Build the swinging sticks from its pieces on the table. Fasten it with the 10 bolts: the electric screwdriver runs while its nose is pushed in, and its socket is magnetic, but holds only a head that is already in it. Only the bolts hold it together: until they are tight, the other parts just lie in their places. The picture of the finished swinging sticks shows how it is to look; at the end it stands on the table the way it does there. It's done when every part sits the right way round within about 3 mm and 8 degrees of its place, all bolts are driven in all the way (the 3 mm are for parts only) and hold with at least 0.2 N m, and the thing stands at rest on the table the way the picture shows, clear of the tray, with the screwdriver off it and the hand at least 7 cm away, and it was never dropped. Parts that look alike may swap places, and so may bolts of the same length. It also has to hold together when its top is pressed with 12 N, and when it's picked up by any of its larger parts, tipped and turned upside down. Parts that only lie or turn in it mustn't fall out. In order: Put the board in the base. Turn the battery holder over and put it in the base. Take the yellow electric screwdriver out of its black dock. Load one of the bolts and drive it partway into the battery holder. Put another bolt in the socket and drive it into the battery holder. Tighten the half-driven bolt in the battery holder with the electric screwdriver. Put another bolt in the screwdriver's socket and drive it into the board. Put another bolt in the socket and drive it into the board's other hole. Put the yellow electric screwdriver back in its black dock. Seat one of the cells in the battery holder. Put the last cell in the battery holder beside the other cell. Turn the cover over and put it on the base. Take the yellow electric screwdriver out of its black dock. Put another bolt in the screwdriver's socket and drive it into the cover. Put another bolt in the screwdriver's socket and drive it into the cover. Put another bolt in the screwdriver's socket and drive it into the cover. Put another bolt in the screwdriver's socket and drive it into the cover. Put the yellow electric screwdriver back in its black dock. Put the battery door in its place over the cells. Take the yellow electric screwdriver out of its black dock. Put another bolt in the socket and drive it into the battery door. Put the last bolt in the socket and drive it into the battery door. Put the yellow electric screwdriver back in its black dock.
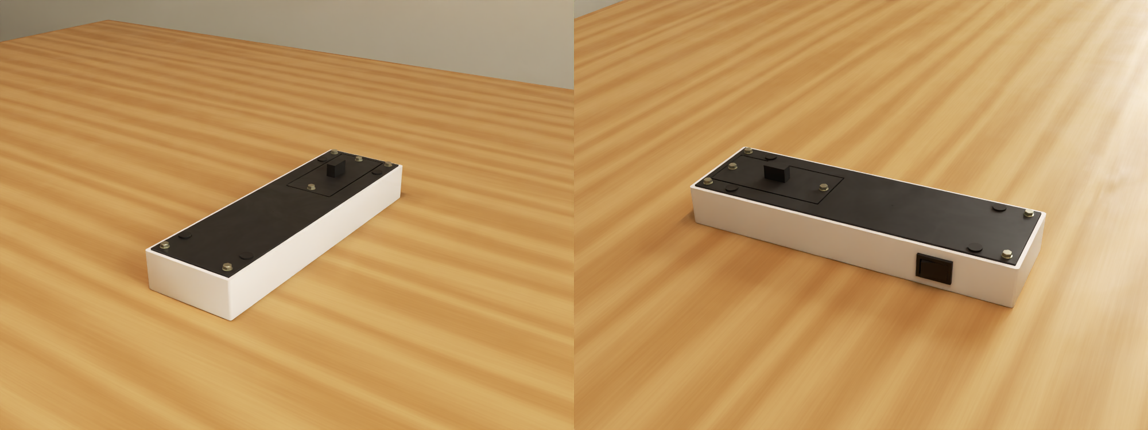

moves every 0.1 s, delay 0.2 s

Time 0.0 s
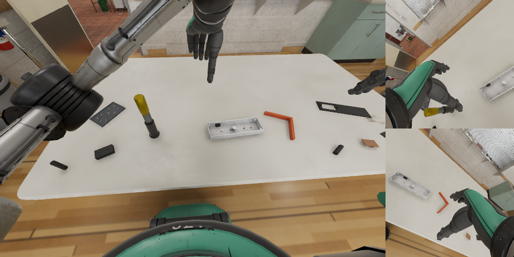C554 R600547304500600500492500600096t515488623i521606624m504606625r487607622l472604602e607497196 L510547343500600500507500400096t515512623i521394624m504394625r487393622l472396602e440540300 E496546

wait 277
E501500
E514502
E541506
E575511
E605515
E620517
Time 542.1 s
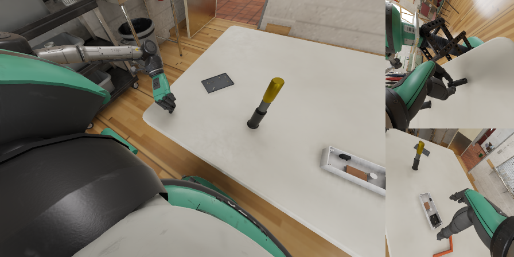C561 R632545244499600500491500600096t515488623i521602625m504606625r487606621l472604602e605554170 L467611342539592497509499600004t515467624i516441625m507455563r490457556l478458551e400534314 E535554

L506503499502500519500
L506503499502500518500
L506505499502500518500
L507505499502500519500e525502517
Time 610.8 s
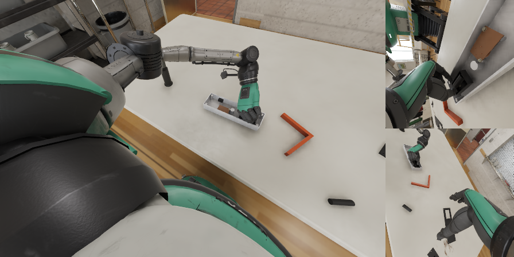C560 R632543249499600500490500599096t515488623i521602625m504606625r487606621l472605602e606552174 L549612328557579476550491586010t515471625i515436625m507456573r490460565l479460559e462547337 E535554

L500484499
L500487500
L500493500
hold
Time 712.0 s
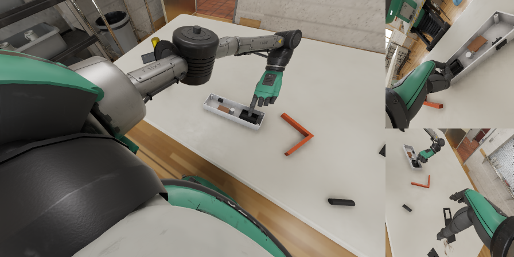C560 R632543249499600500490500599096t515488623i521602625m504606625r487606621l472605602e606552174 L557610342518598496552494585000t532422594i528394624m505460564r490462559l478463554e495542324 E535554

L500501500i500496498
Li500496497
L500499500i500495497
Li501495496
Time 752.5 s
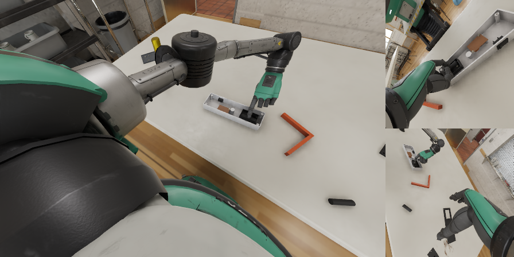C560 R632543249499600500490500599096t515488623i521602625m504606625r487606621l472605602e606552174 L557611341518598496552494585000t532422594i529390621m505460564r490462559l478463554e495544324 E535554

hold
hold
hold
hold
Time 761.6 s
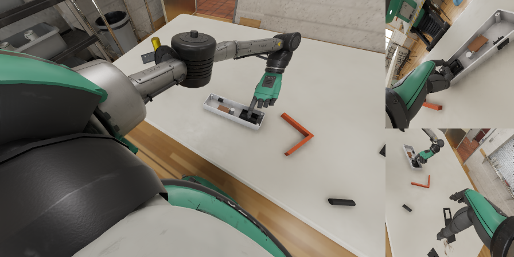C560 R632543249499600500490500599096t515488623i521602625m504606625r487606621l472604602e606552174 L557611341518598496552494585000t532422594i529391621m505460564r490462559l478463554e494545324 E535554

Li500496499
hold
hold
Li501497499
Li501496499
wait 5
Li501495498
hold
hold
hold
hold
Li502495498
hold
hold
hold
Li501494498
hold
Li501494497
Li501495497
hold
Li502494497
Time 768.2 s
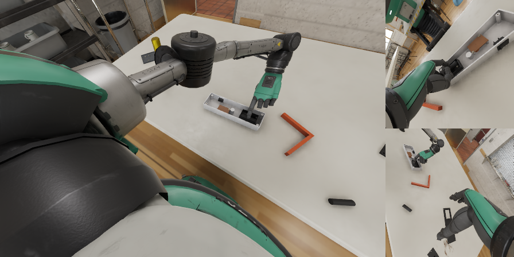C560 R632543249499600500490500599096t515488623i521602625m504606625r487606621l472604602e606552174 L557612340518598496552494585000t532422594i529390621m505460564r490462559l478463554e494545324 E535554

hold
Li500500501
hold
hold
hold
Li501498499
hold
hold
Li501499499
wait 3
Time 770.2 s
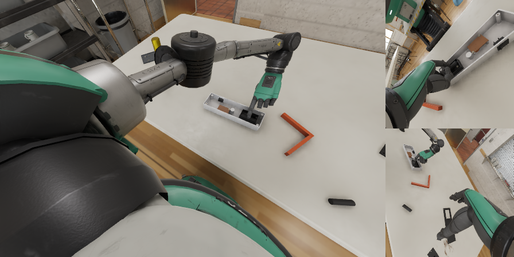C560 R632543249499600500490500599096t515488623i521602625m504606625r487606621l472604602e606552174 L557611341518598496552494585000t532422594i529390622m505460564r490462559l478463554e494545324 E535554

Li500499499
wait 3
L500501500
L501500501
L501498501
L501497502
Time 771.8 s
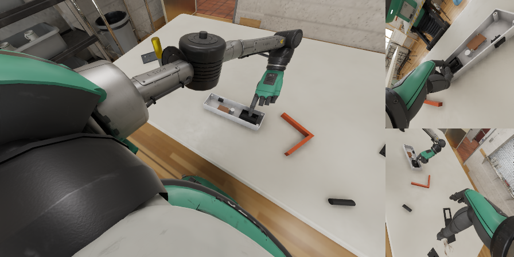C560 R632543249499600500490500599096t515488623i521602625m504606625r487606621l472604602e606552174 L559611343518598496552494585000t532422594i529390622m505460564r490462559l478463554e499544320 E535554

hold
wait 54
L500501500
hold
L500502499
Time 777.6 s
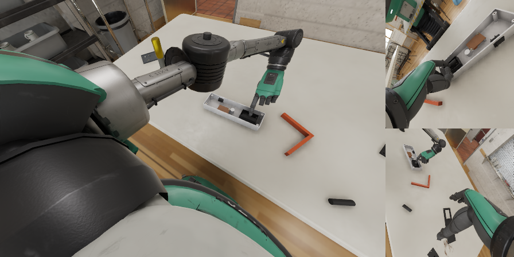C560 R632543249499600500490500599096t515488623i521602625m504606625r487606621l472604602e606552174 L559611343518598496552494585000t532422594i529390622m505460564r490462559l478463554e501544319 E535554

hold
L499502500i500499499
hold
Li500501500
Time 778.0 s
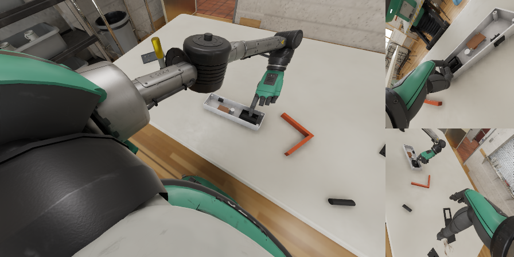C560 R631543249499600500490500599096t515488623i521602625m504606625r487606621l472604602e606552174 L559611343518598496552494585000t532422594i529390621m505460564r490462559l478463554e501544319 E535554

L500500500
L500501499i501503501
L499501499i501503501
Li501503501
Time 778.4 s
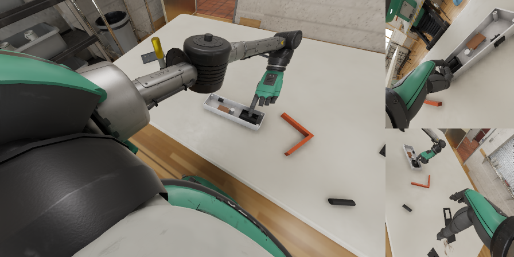C560 R632543249499600500490500599096t515488623i521602625m504606625r487606621l472604602e606552174 L559611343518598496552494585000t532422594i528388620m505460564r490462559l478463554e501544319 E535554

L499501499
Li501503501
L499502499
Li501503501
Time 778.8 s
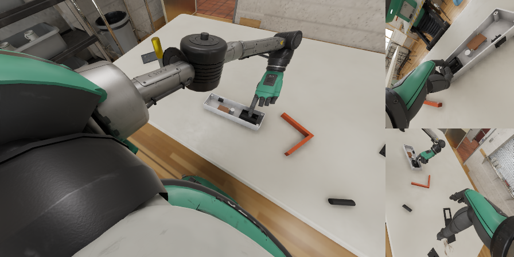C560 R632543249499600500490500599096t515488623i521602625m504606625r487606621l472604602e606552174 L558611342518598496552494585000t532422594i529389621m505460564r490462559l478463554e499544320 E535554

L499501499
Li501502501
L499502500i501502501
L500502500i501501501
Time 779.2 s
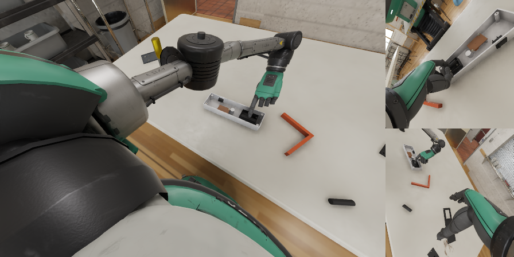C560 R632543249499600500490500599096t515488623i521602625m504606625r487606621l472604602e606552174 L558611342518598495552495585000t532422594i529391621m505460564r490462559l478463554e498544322 E535554

Li501500500
hold
Li501499500
Li501498500
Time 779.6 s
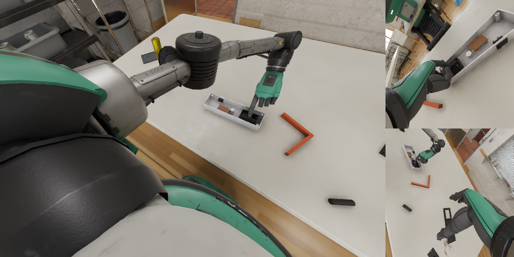C560 R632543249499600500490500599096t515488623i521602625m504606625r487606621l472604602e606552174 L558611341518598495552495585000t532422594i529392622m505460564r490462559l478463554e497544322 E535554

hold
Li501499500
Li501498499
Li501499499
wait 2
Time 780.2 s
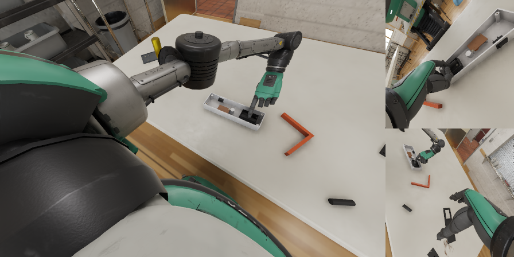C560 R632543249499600500490500599096t515488623i521602625m504606625r487606621l472605602e606552174 L558611341518598496552494585000t532422594i529390622m505460564r490462559l478463554e497544322 E535554

Li500501500
hold
hold
hold
hold
Li500502501
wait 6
Li500502501
hold
hold
hold
hold
Li500503500
hold
hold
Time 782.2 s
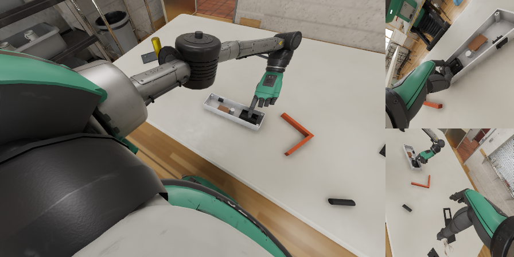C560 R632543249499600500490500599096t515488623i521602625m504606625r487606621l472604602e606552174 L558611341518598496552494585000t532422594i529390621m505460564r490462559l478463554e497544322 E535554

Li499503501
Li500502501
hold
hold
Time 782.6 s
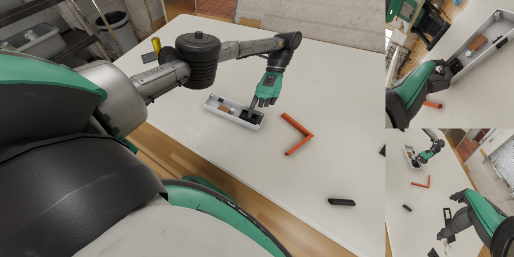C560 R632543249499600500490500599096t515488623i521602625m504606625r487606621l472604602e606552174 L558611341518598496552494585000t532422594i529391621m505460564r490462559l478463554e497544322 E535554

Li499504502
hold
Li499503502
Li500503501
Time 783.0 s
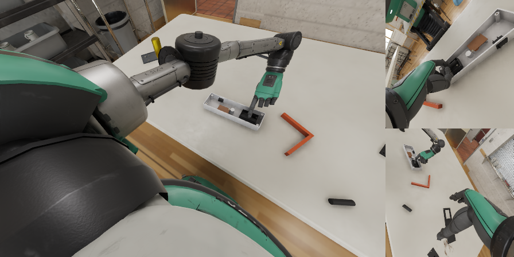C560 R632543249499600500490500599096t515488623i521602625m504606625r487606621l472604602e606552174 L558611341518598496552494585000t532422594i529390621m505460564r490462559l478463554e497544322 E535554

hold
hold
Li500502501
hold
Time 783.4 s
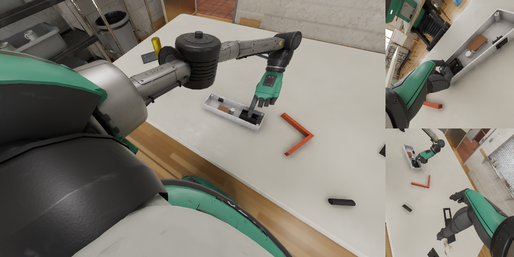C560 R632543249499600500490500599096t515488623i521602625m504606625r487606621l472604602e606552174 L558611341518598496552494585000t532422594i529391622m505460564r490462559l478463554e497544322 E535554

hold
hold
hold
hold
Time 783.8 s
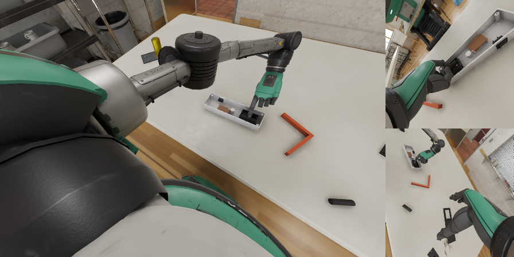C560 R632543249499600500490500599096t515488623i521602625m504606625r487606621l472604602e606552174 L558611341518598496552494585000t532422594i529390622m505460564r490462559l478463554e497544322 E535554

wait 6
Li500503500
hold
hold
Li500503501
Li500502501
hold
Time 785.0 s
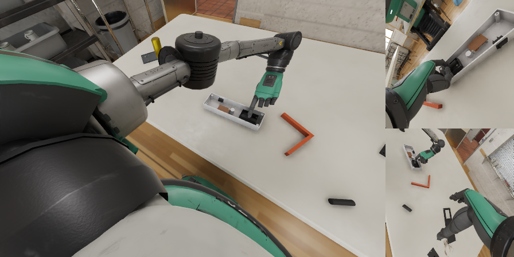C560 R632543249499600500490500599096t515488623i521602625m504606625r487606621l472604602e606552174 L558611341518598496552494585000t532422594i529391621m505460564r490462559l478463554e497544322 E535554

hold
L500501500i500503501
L500501499
Li500503502
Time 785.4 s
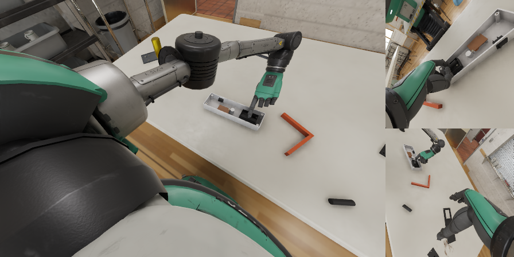C560 R632543249499600500490500599096t515488623i521602625m504606625r487606621l472604602e606552174 L558611341518598496552494585000t532422594i529390621m505460564r490462559l478463554e497544322 E535554

L499501499i499503502
hold
Li500502501
L500502500i500501500
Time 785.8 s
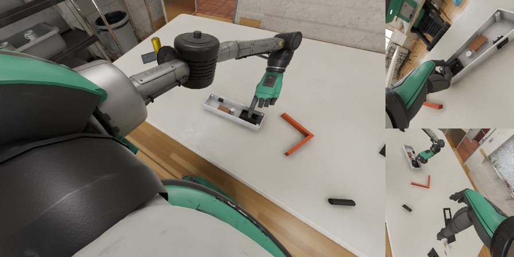C560 R632543249499600500490500599096t515488623i521602625m504606625r487606621l472604602e606552174 L558611341518598496552494585000t532422594i529391622m505460564r490462559l478463554e496544323 E535554

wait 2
Li501500500
hold
Li501499500
Le498504500
Li500499499
hold
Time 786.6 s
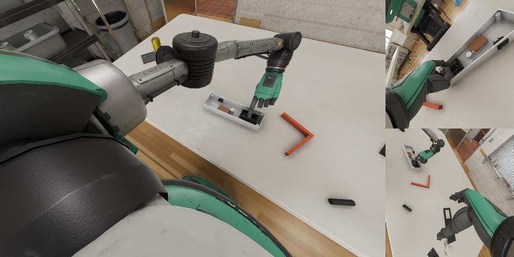C560 R632543249499600500490500599096t515488623i521602625m504606625r487606621l472604602e606552174 L557611341518598496552494585000t532422594i529391622m505460564r490462559l478463554e495544323 E535554

hold
hold
hold
hold
Li501500500
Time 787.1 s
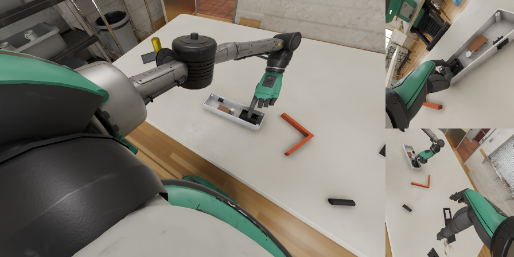C560 R632543249499600500490500599096t515488623i521602625m504606625r487606621l472604602e606552174 L557611341518598496552494585000t532422594i529391621m505460564r490462559l478463554e495545323 E535554

hold
Li501501501
hold
Li501500501
Li501499500
hold
Li501498499
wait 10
Li500498499
hold
hold
hold
Li501499499
hold
hold
Li501500500
Li501499500
hold
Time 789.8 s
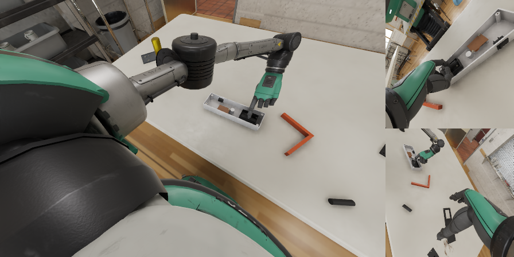C560 R632543249499600500490500599096t515488623i521602625m504606625r487606621l472604602e606552174 L557612341518598496552494585000t532422594i529390621m505460564r490462559l478463554e495545323 E535554

Li500501501
Li500500501
hold
hold
Li501498499
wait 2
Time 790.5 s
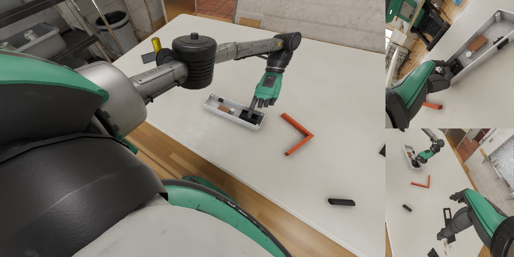C560 R632543249499600500490500599096t515488623i521602625m504606625r487606621l472605602e606552174 L557611341518598496552494585000t532422594i529390622m505460564r490462559l478463554e495545323 E535554

Li501499499
hold
Li501500499
hold
hold
Li500501501
hold
hold
Li501500500
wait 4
Li500500501
hold
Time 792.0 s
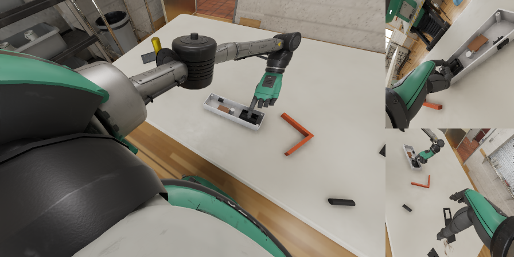C560 R632543249499600500490500599096t515488623i521602625m504606625r487606621l472604602e606552174 L557611341518598496552494585000t532422594i529390621m505460564r490462559l478463554e495545323 E535554

hold
hold
Li500501500
hold
hold
Li501499499
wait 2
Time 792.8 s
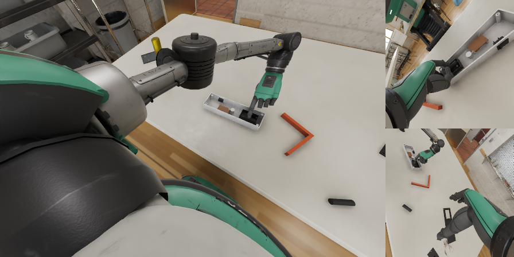C560 R632543249499600500490500599096t515488623i521602625m504606625r487606621l472605602e606552174 L557611341518598496552494585000t532422594i529390621m505460564r490462559l478463554e495545323 E535554

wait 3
Li500501500
hold
Li500501501
Li500502501
Li500501501
hold
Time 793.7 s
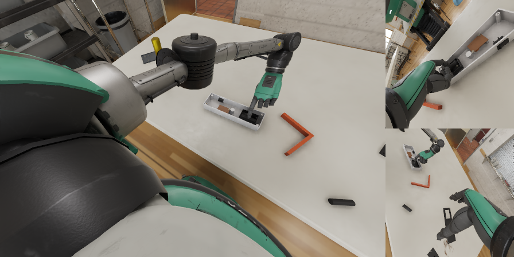C560 R632543249499600500490500599096t515488623i521602625m504606625r487606621l472605602e606552174 L557612341518598496552494585000t532422594i529390621m505460564r490462559l478463554e495545323 E535554

hold
hold
Li501501500
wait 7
Li500501501
hold
hold
hold
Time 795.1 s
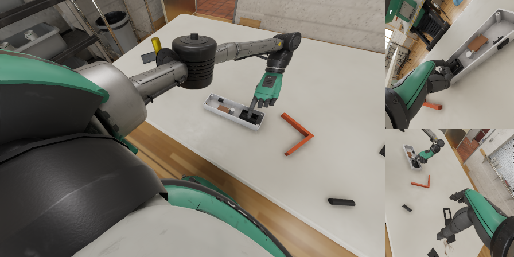C560 R632543249499600500490500599096t515488623i521602625m504606625r487606621l472604602e606552174 L557611341518598496552494585000t532422594i529390621m505460564r490462559l478463554e495545323 E535554

hold
hold
Li501500500
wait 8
Li500500499
hold
hold
Li500501500
Li500500501
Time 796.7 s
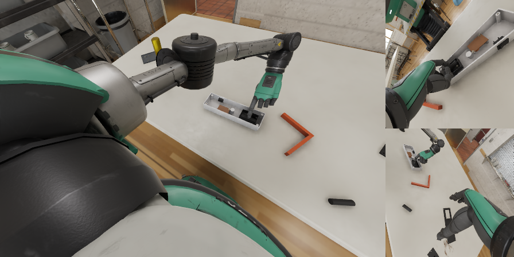C560 R632543249499600500490500599096t515488623i521602625m504606625r487606621l472604602e606552174 L557612341518598496552494585000t532422594i529390620m505460564r490462559l478463554e495545323 E535554

hold
Li500502501
Li500501500
hold
hold
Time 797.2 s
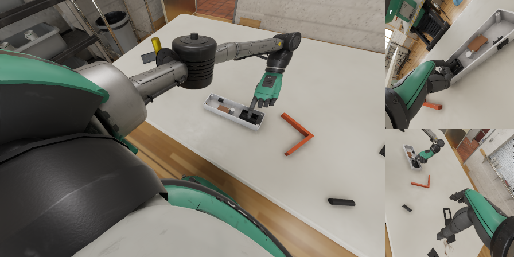C560 R632543249499600500490500599096t515488623i521602625m504606625r487606621l472604602e606552174 L557611341518598496552494585000t532422594i529390621m505460564r490462559l478463554e495545323 E535554

Li501501501
hold
hold
hold
hold
hold
hold
hold
hold
Li500501500
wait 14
Li500502501
hold
hold
hold
hold
Li501501500
hold
hold
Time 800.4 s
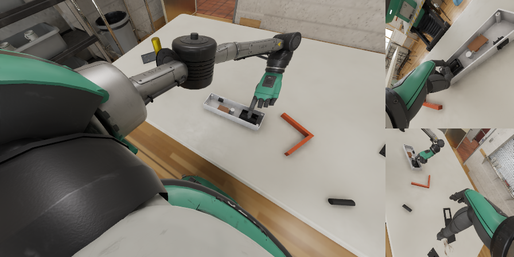C560 R632543249499600500490500599096t515488623i521602625m504606625r487606621l472605602e606552174 L557611341518598496552494585000t532422594i529390621m505460564r490462559l478463554e495545323 E535554

hold
hold
hold
hold
hold
Li500502501
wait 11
Li500501500
hold
hold
Li500501501
hold
hold
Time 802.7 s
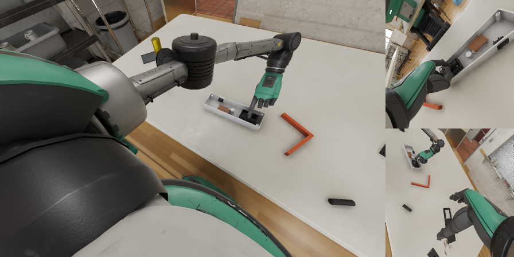C560 R632543249499600500490500599096t515488623i521602625m504606625r487606621l472604602e606552174 L557611341518598496552494585000t532422594i529390621m505460564r490462559l478463554e495545323 E535554

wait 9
Li501501500
hold
L501500500
hold
L500498500
L500496500
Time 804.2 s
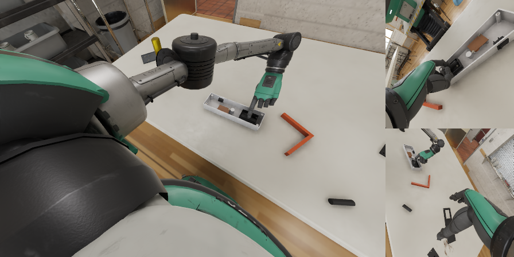C560 R632543249499600500490500599096t515488623i521602625m504606625r487606621l472604602e606552174 L557611341518598496552494585000t532422594i529390621m505460564r490462559l478463554e495545323 E535554

L500492500i500501500
L500488500i499500500
L500483500
L500480500
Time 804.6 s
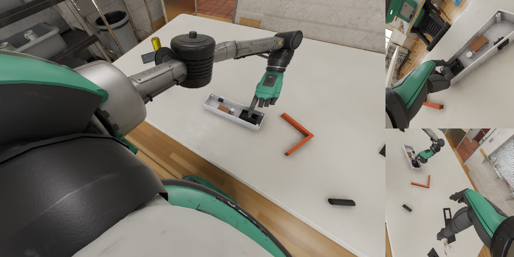C560 R632543249499600500490500599096t515488623i521602625m504606625r487606621l472604602e606552174 L557610341518598496552494585000t532422594i529391622m505460564r490462559l478463554e494545324 E535554

L500481500
L499485500
L500491500
L500496500
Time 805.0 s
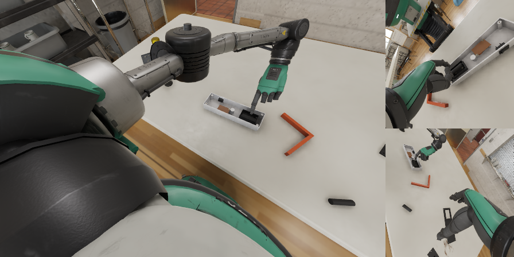C560 R632543249499600500490500599096t515488623i521602625m504606625r487606621l472604602e606552174 L557603341518598496552493585000t532422594i529391621m505460564r490462559l478463554e492542326 E535554

hold
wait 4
Lt500508510i498500501m500500501
Lt497531526i493501502m500499504r500500502
Lt491557531i492503502m501498507r500499504l501500501
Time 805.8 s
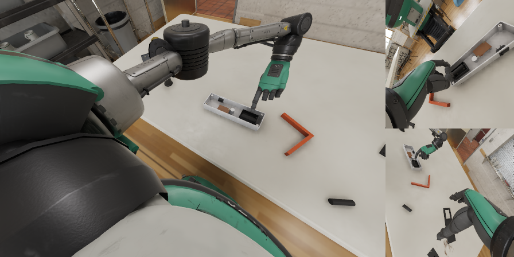C560 R632543249499600500490500599096t515488623i521602625m504606625r487606621l472605602e606552174 L557601341518598496552494585000t532422594i529391621m505460564r490462559l478463554e492541327 E535554

Lt485576519i491504501m501499506r500498506l501500502
Lt486560505i493503501m501499506l501499504
Lt491535497m500498504r500499503
Lt496515496
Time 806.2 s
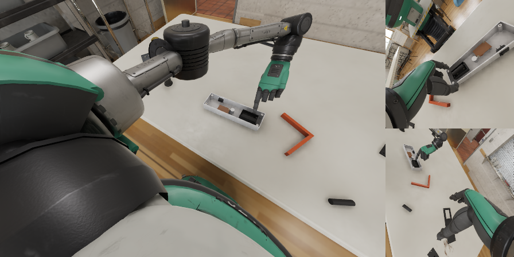C560 R632543249499600500490500599096t515488623i521602625m504606625r487606621l472605602e606552174 L557601341518598496552494585022t527462624i521392623m506458569r490462561l478463555e492541327 E535554

Lr500500501
Ll500499501
hold
L498499499500501500500
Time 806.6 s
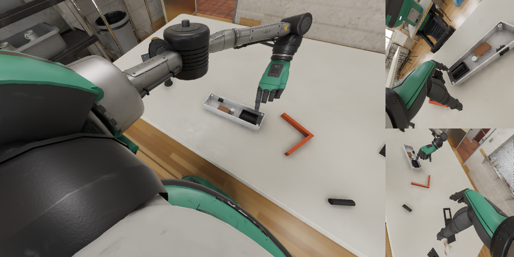C560 R632543249499600500490500599096t515488623i521602625m504606625r487606621l472604602e606552174 L557601341518598496552494585070t516510624i516394624m506457574r490460565l479462558e492541327 E535554

L496499499500504500500
L492499497499508500500
L489499496499511499500
L485499495498515499500
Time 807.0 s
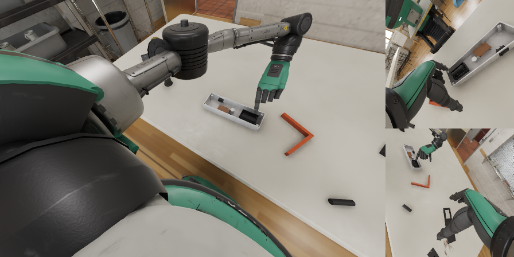C560 R632543249499600500490500599096t515488623i521602625m504606625r487606621l472604602e606552174 L557601340518598496554494584072t515512623i516394624m506456574r490460566l478461559e491541327 E535554

L483499494498518499500
L482499493498519499500e488494507
L482500493498519499500
L482501494498519499500e489488507
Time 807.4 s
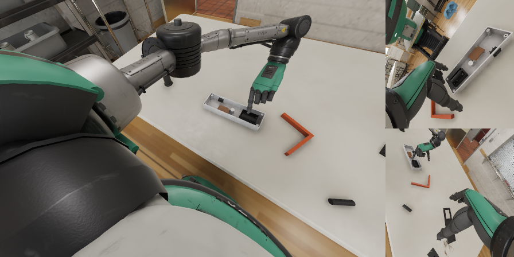C560 R632543249499600500490500599096t515488623i521602625m504606625r487606621l472604602e606552174 L551600338518598490569494572072t515512623i516394624m506456574r490460566l478461559e487541329 E535554

L482504493498519499500e490489507
L482506493498519499500e491488506
L482508493498519500500e492490505
L482509494498519500500e493489504
